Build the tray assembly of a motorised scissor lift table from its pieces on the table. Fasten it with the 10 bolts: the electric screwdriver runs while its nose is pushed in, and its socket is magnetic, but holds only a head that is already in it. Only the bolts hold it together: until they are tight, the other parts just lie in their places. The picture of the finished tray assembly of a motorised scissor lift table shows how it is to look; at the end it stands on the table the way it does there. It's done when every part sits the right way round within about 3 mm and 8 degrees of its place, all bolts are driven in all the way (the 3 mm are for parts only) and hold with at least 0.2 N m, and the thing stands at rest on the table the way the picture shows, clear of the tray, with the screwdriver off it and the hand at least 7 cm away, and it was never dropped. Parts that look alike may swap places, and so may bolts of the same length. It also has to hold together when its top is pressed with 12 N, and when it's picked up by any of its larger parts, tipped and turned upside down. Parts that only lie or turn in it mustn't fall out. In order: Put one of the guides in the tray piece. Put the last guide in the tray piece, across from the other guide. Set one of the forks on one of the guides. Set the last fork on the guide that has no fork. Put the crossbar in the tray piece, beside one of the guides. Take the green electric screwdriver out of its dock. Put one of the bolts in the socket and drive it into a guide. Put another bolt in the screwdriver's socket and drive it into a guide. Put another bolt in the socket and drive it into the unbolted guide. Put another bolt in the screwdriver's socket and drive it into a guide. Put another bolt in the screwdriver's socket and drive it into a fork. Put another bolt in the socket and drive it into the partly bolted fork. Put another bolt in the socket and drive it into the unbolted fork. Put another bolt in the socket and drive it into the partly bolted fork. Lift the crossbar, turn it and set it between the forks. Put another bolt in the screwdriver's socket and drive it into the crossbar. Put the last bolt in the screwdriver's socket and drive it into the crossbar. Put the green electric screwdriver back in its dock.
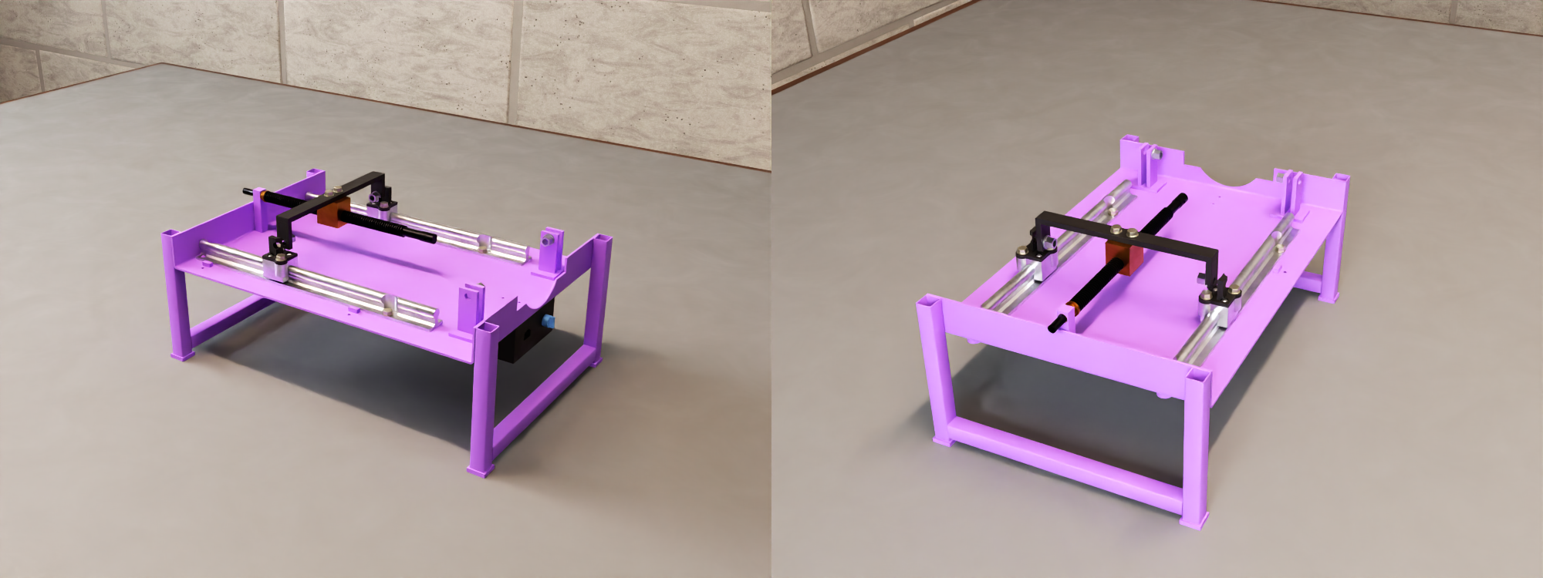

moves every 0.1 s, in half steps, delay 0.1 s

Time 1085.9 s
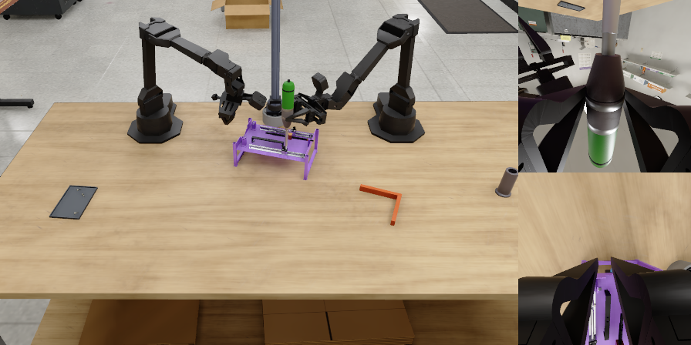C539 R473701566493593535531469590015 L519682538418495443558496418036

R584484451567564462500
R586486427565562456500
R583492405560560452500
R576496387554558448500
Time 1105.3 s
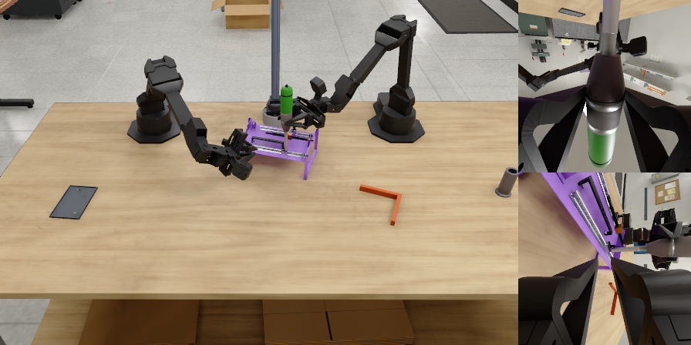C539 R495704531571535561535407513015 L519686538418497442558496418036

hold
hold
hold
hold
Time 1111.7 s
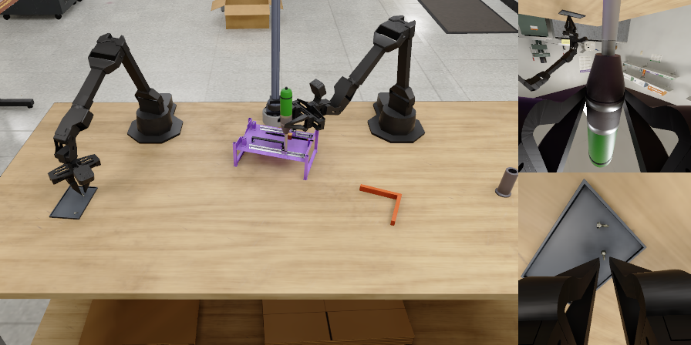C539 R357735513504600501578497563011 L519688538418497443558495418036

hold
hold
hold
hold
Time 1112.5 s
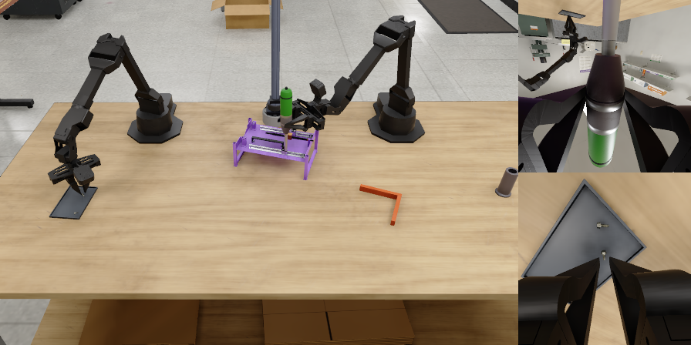C539 R357735513504600501578497563011 L519688538418497443558495418036

hold
hold
hold
hold
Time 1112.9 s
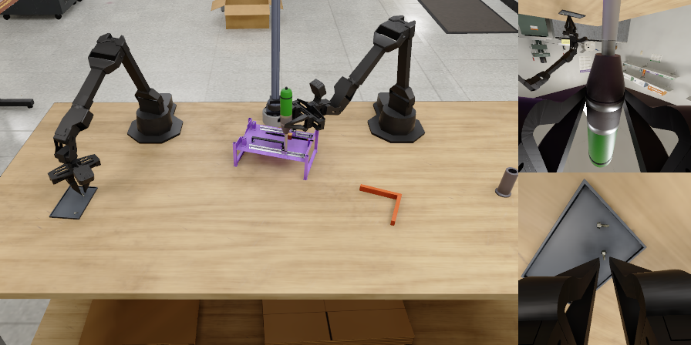C539 R357735513504600501578497563011 L519688538418497443558495418036

hold
R496484492
hold
hold
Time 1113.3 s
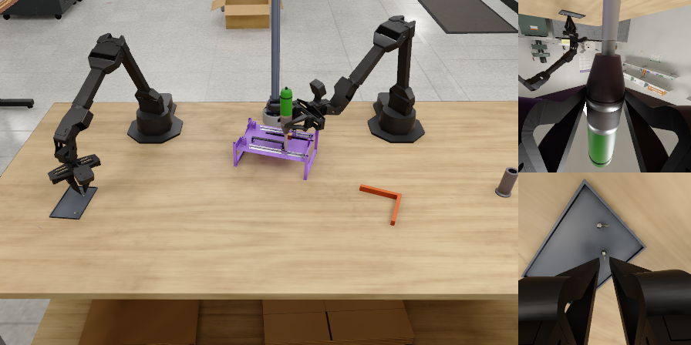C539 R357735513504600501578497563011 L519688538418497443558495418036

hold
hold
hold
hold
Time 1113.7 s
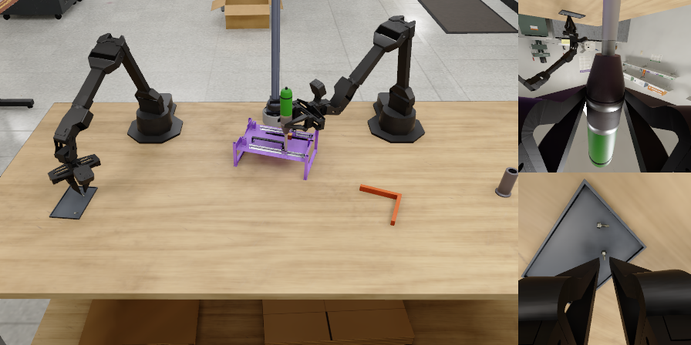C539 R357735513504600501578497563011 L519688538418497443558495418036

hold
hold
hold
hold
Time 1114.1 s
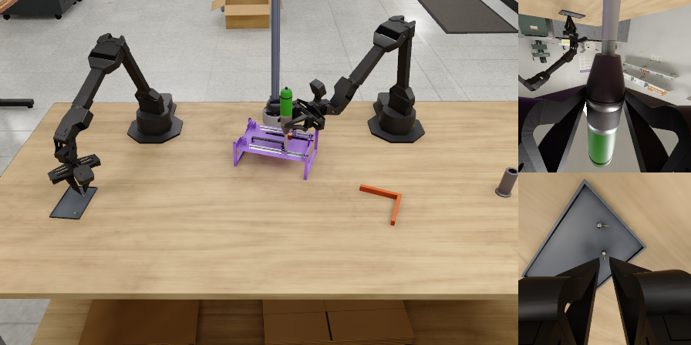C539 R357735513504600501578497563011 L519688538418497443558495418036

hold
hold
hold
hold
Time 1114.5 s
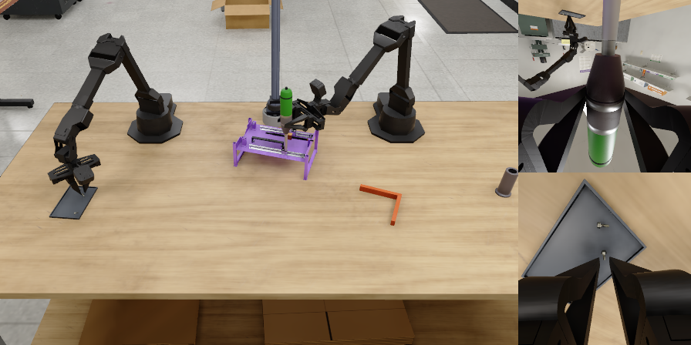C539 R357735513504600501578497563011 L519688538418497443558495418036

hold
hold
R496484492
hold
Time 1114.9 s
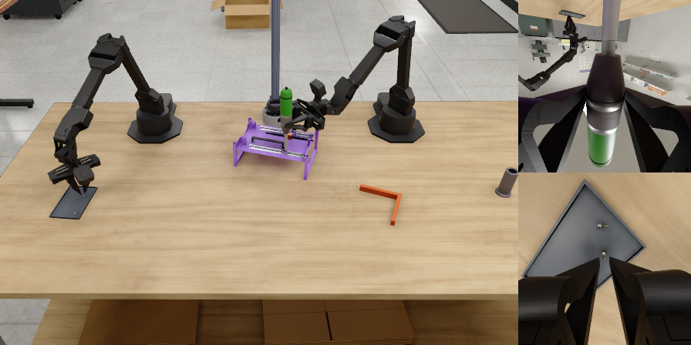C539 R357735513504600501578497563011 L519688538418497443558495418036

hold
hold
hold
hold
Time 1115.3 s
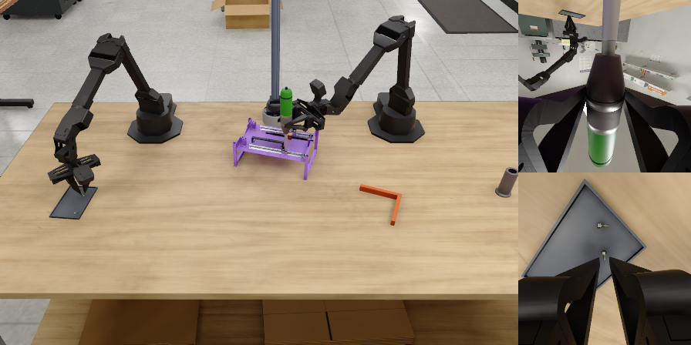C539 R357735513504600501578497563011 L519688538418497443558495418036

hold
hold
hold
hold
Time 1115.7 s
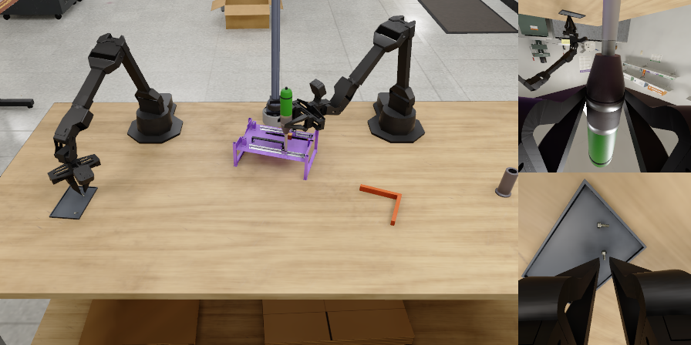C539 R357735513504600501578497563011 L519688538418497443558495418036

hold
hold
hold
hold
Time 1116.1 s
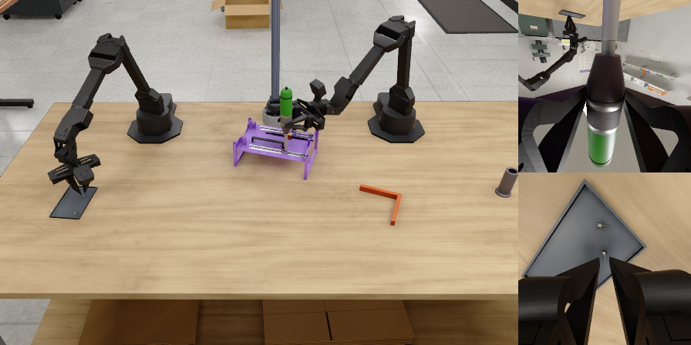C539 R357735513504600501578497563011 L519688538418497443558495418036

hold
hold
hold
hold
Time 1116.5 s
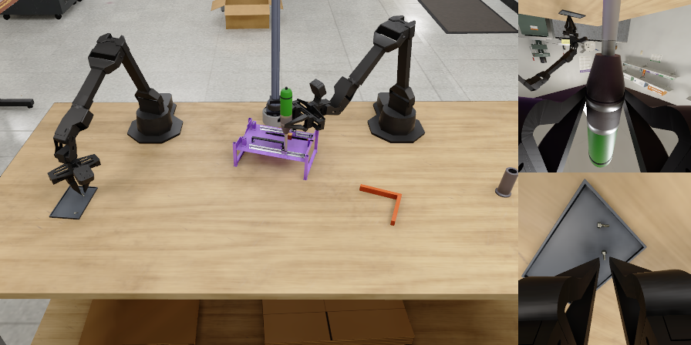C539 R357735513504600501578497563011 L519688538418497443558495418036

hold
hold
hold
hold
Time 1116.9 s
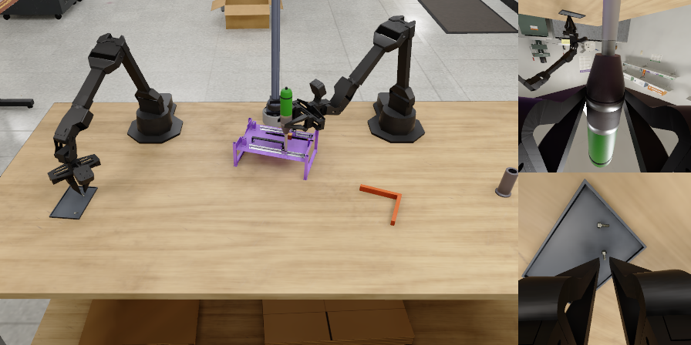C539 R357735513504600501578497563011 L519688538418497443558495418036

hold
hold
hold
hold
